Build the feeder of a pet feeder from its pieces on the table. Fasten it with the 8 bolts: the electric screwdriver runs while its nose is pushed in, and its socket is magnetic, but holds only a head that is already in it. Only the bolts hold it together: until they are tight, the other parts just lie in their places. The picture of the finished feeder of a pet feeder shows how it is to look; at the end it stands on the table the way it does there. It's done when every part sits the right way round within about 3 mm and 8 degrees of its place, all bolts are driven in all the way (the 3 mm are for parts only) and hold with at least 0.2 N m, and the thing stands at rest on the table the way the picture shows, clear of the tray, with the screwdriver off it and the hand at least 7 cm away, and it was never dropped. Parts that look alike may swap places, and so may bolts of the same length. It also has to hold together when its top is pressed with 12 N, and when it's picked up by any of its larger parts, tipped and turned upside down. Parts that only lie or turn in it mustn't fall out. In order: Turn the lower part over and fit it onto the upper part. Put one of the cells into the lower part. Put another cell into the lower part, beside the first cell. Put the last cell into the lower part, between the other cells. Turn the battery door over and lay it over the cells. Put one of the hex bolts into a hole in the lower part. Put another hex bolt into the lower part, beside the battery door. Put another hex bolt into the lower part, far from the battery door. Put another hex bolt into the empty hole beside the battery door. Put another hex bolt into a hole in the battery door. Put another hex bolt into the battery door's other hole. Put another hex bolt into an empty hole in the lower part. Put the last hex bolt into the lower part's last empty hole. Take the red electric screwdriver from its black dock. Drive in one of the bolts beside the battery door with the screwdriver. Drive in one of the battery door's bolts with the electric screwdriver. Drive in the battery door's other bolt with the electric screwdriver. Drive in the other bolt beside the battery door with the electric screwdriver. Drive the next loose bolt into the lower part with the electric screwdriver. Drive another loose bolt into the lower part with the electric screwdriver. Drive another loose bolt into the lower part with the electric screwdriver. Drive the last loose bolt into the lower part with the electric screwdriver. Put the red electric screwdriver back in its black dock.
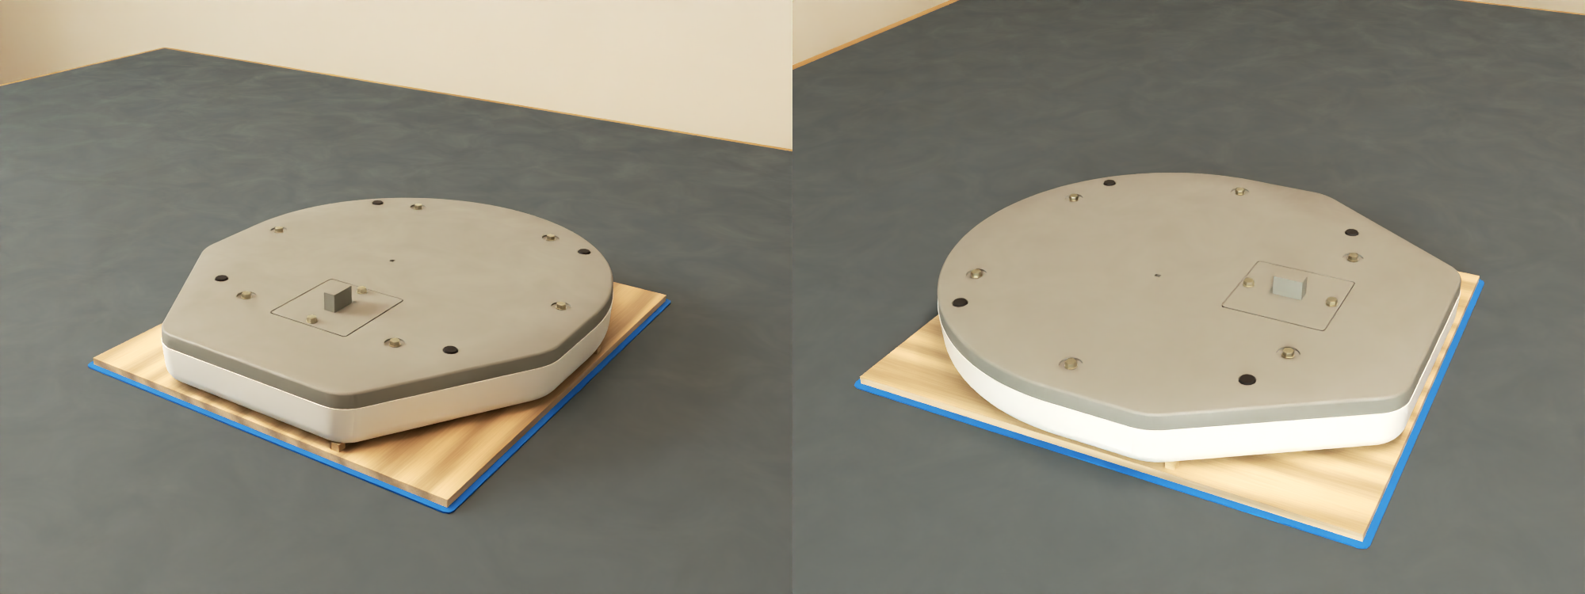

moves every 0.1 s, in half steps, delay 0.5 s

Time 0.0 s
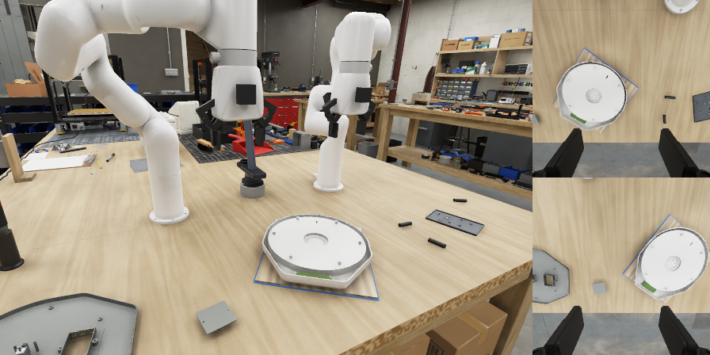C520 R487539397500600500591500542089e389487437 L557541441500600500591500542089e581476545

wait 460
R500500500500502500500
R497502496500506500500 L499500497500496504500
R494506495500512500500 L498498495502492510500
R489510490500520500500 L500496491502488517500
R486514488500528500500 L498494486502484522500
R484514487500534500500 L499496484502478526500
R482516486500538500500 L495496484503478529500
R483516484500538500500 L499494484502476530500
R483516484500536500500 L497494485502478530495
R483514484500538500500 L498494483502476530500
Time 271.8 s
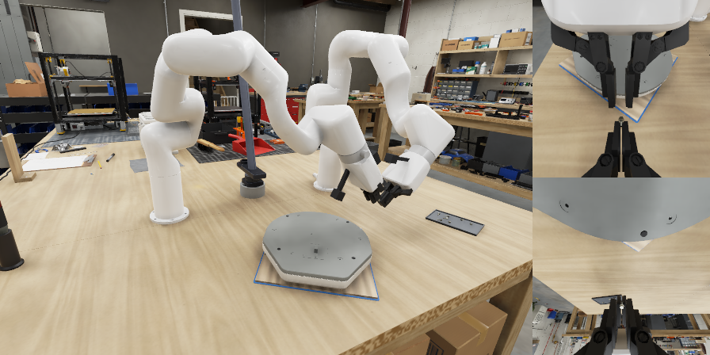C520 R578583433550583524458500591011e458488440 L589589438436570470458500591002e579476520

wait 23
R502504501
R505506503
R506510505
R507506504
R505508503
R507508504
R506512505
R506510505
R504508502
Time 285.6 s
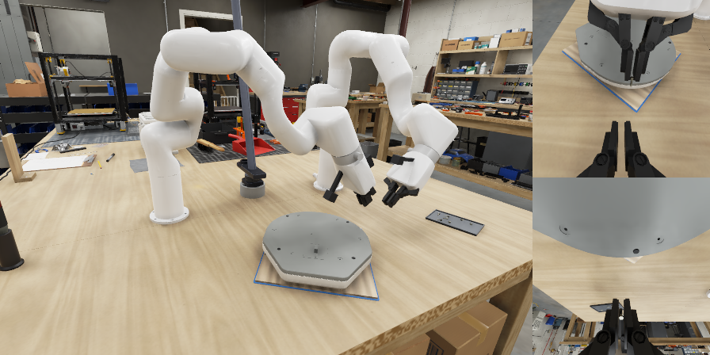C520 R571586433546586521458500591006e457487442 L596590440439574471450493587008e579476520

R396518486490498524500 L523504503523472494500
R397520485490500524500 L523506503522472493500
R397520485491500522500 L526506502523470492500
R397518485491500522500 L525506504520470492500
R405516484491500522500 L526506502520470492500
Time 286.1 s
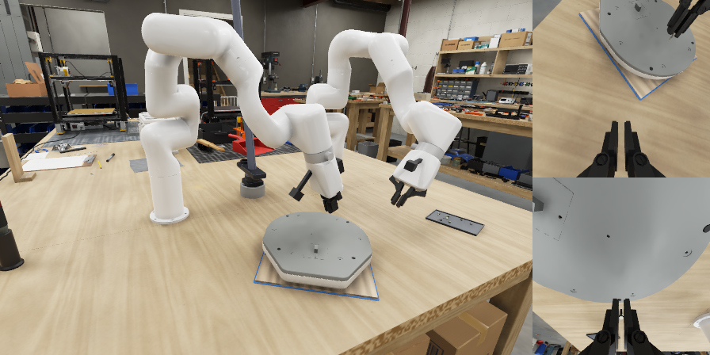C520 R545590429529595513458500591006e445480450 L602591442449583475431478569008e579476521

R412514483492500520500 L525506504521470491509
R434510488494500515500 L526504502521470491500
R455506490496500512500 L523504503518470491500
R478504495 L528504503516468490500
L524506506516468490500
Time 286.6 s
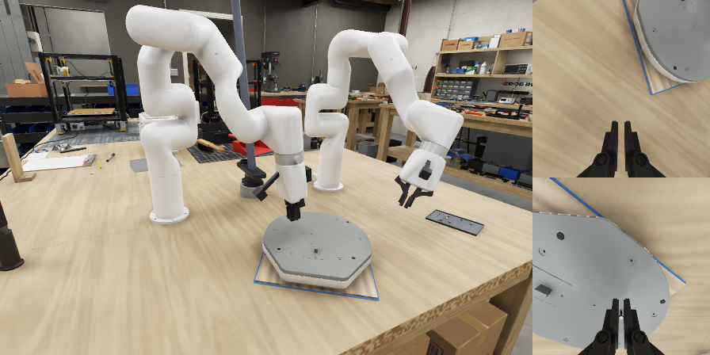C520 R519594425510599504458500591006e435476458 L609593443460589480414471543008e579476522

L525504504515468490500
L523504503515468490500
L525504504513468489500
L525504504513466489500
L527504505513466489500
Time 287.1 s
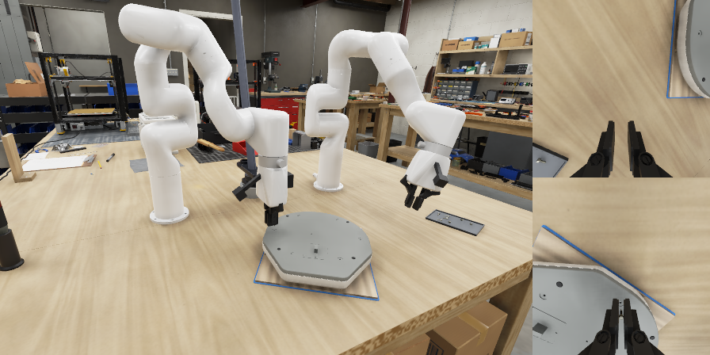C520 R506596422500600500458500591006e430475461 L616594444472595486404474512017e579476521

L527504505512466490500
L527504505509466491500
L527502505509464491500
L525502504507464490500
L527502505507466490500
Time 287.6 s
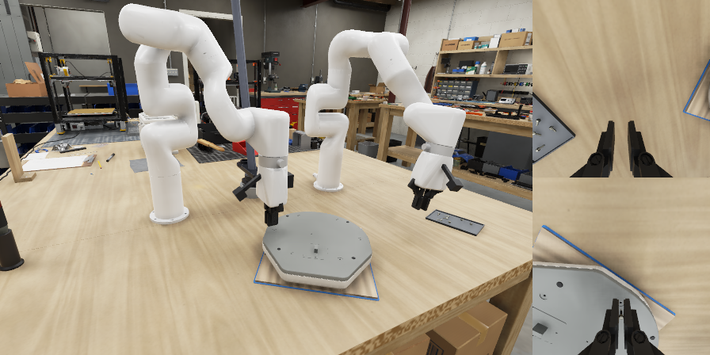C520 R506596422500600500458500591006e430475461 L622595445485598492403483480017e579476520

L527504505506466492500
L528500503506464492500
L525500504506464492500
L525502504505464494500
L525502504505464496500
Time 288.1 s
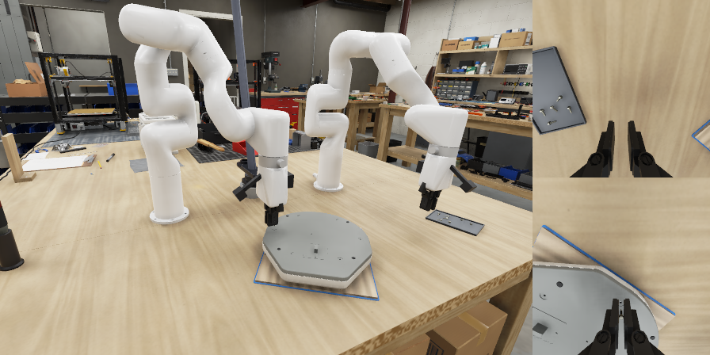C520 R506596422500600500458500591006e430475461 L629596446494600497414493450017e579476519

L527500505505464496500
L527500505505464496500
L525500504505464496500
L523498503505464496500
L523498503505464494500
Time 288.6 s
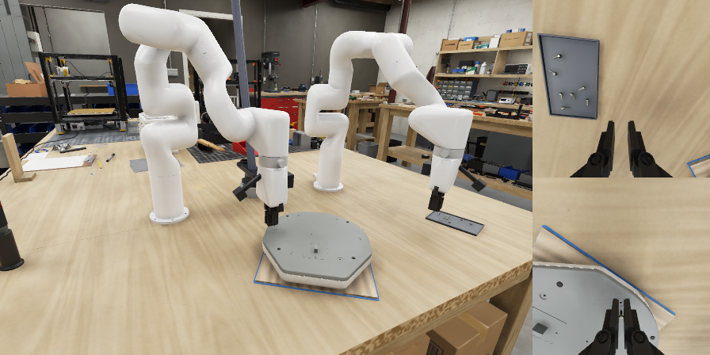C520 R506596422500600500458500591006e430475461 L636596447501600501434502424017e580477516

L526498502504464493500
L526500502505464491500
L527500505505464491500
L527498505506464492500
L528498508506464492500e495510475
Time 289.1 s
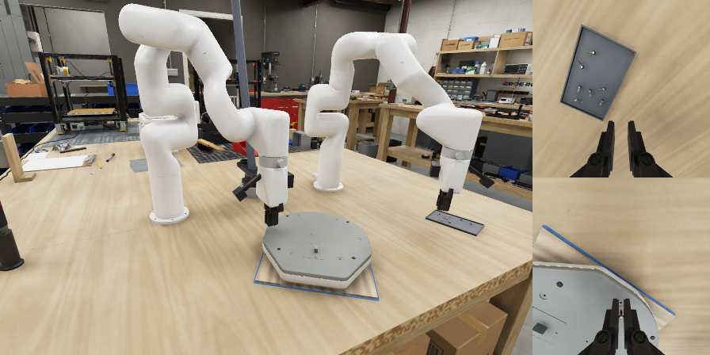C520 R506596422500600500458500591006e430475461 L642596449503600506463507407017e581478512

L525498504505464491500
L525500504506464489500
L527500505504464488500
L523502503504466488500
L529502506504464488500
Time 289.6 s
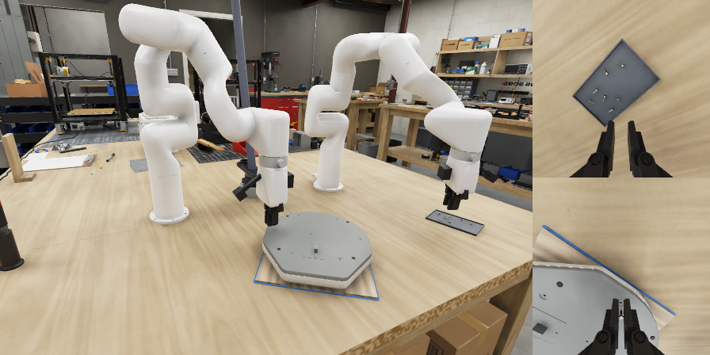C520 R506596422500600500458500591006e430475461 L649596450507599513496513401017e581480507

L525500504504466488500
L527500505502464488500
L527502505503464486500
L527506505503464486500
L526512502503466486500
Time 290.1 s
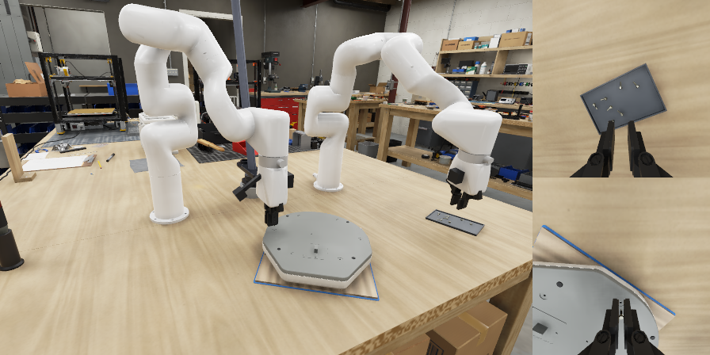C520 R506596422500600500458500591006e430475461 L656596451512597520530516406017e581483501

L529514506503466486500
L525520504501466485500
L526518502500466482500
L523518503501468485500
L521514500502472488500
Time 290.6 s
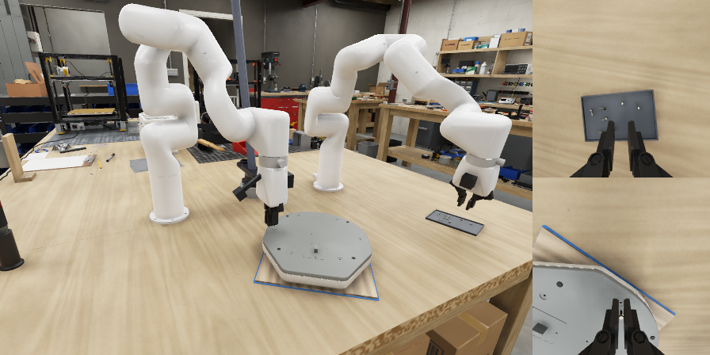C520 R506596422500600500458500591006e430475461 L663596452515595527560512421017e580486494

L520510506501478489500
L512508504501486494500
L506504501500492496500
L502502501
hold
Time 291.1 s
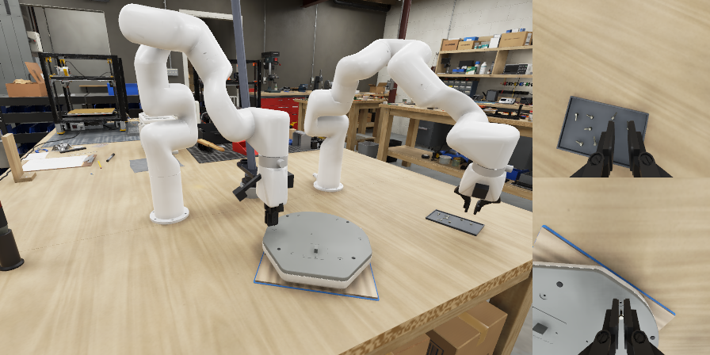C520 R506596422500600500458500591006e430475461 L669601453519592533582504443017e580493485

hold
hold
hold
hold
hold
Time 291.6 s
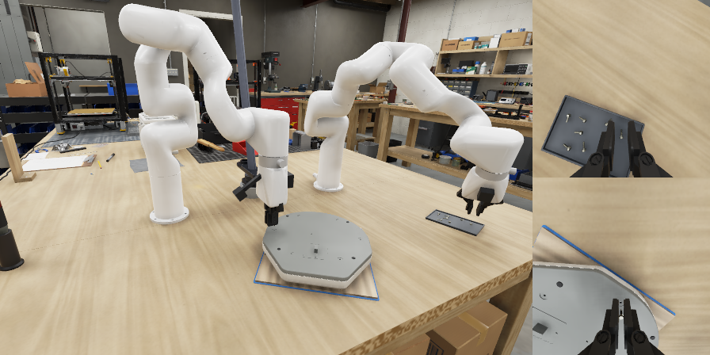C520 R506596422500600500458500591006e430475461 L671602454520591536587500451017e581496482

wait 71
L500500500500500500492
R498502499 L500504500
R499506497 L500510500
R496512498 L501520498
R498514499 L501526498
R498512499 L501526498
R498508499 L500524500
R498504499 L500518500
R500502500 L500510500
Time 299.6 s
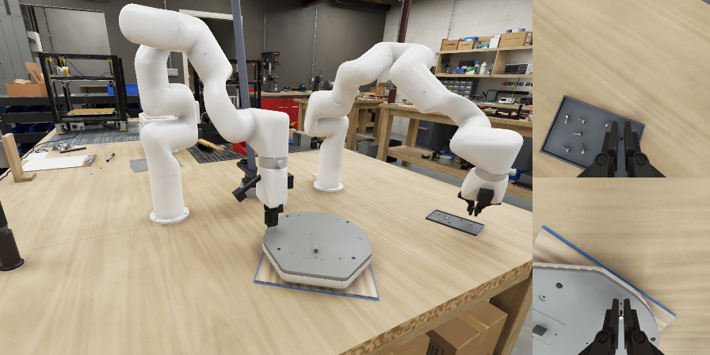C520 R506597422500600500458499591006e430475461 L671604454520591536587500451008e581496482

L502506501
R501500503 L500504500
L498504499
R500500500 L498502499
L500504500
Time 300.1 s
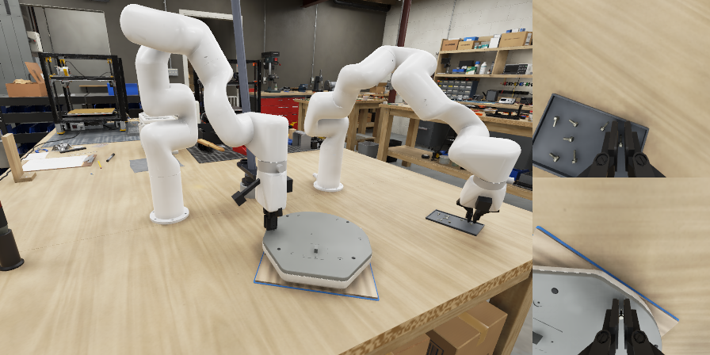C520 R505599422500600500458500591006e431475460 L672610453520591536587500451008e582499479

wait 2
R502500501 L500504500500500500495
hold
R499502502
hold
L497500501
hold
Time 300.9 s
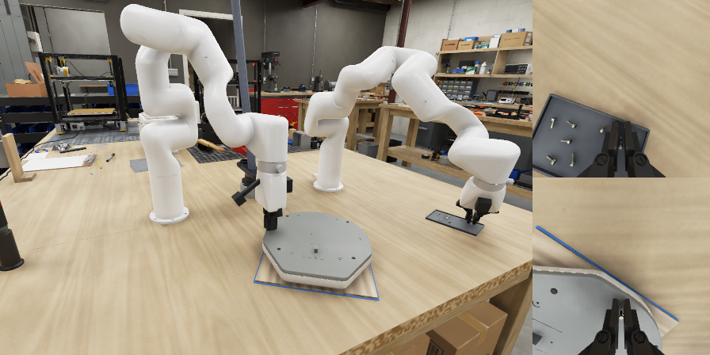C520 R505600422500600500458500591006e432475460 L672610453520591536587500451008e582500479

L500504500
L502504501
hold
R500502500
hold
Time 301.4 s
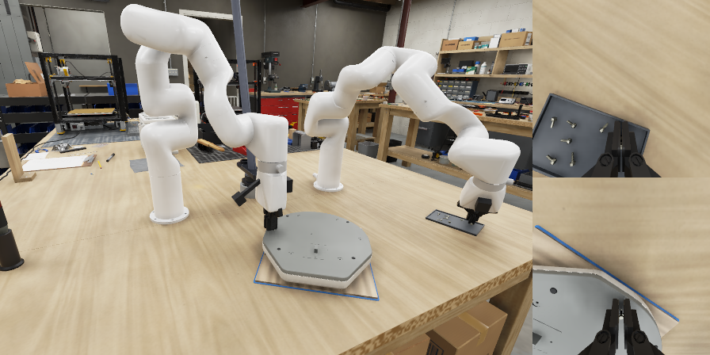C520 R505600422500600500458500591006e432475460 L671610453520591536587500451002e582500479

R502502501
R502502501
hold
R500502500
hold
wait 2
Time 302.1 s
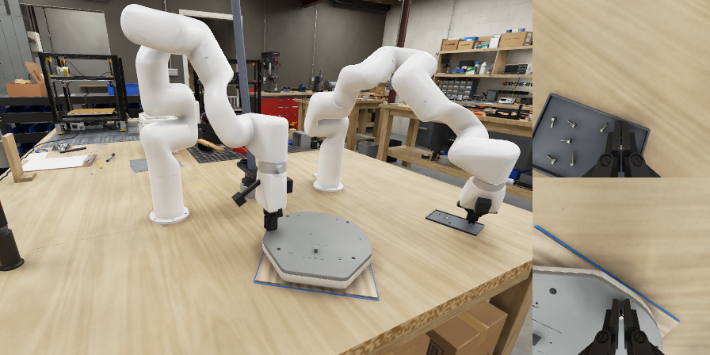C520 R506600422500600500458500591006e432475459 L671610453520591535587500451002e582500479

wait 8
R499500497 L499498502
L499488502
R501504498 L492472498499502502500
L485454494495504504500
R500504500 L463450492493508510500
R500502500498500499505 L444448491489512512500
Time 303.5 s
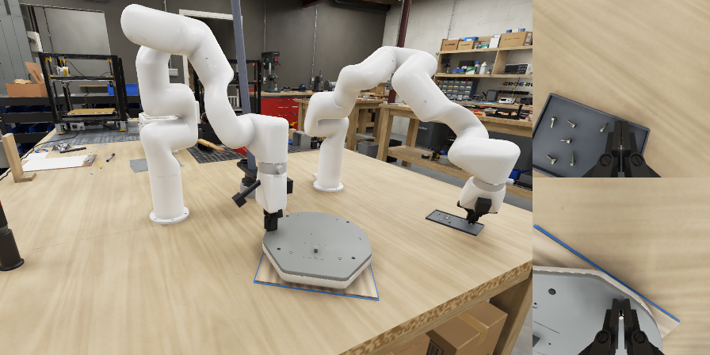C520 R506600422500600500458500591006e432475459 L671610453520591535587500451002e582500479

R500502500 L426458486487516516500
L414468482484518518500
R501498498 L406484480483518520500
R501492498 L402494480483520520500
R506482501501500498500 L403498483483520520500
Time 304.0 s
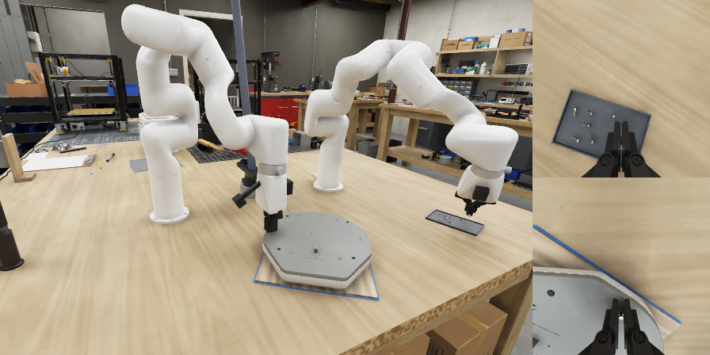C520 R506601422500600500458500591006e433475459 L666601452517594531585502447002e580494485

R512470502 L402496485480520521500
R529466504503500495500 L402494485482520522500
R550464504506500489500 L400492484482520522500
R569472507508500484500 L401486482483520520500
R587476510508500480500 L404484486481520519500
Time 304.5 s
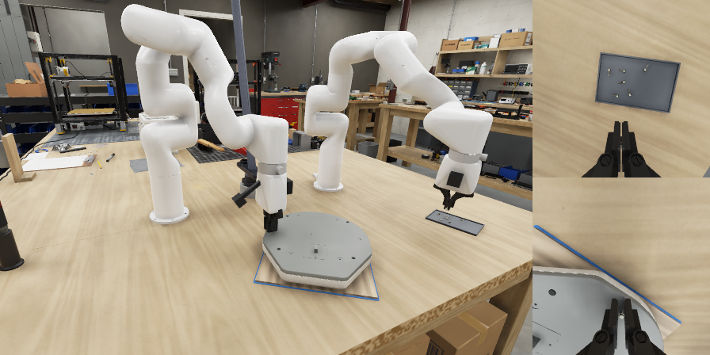C520 R506600421500600500458500591011e432475459 L643596448505599515574506433002e576482502

R596478514509500478500 L400480484480520521500
R596478514511500479500 L404480486482518522500
R601478515509500478500 L407480483483518520500
R598478515509500478500 L418484484486518518500
R597476517509500478500 L439486488488514514500
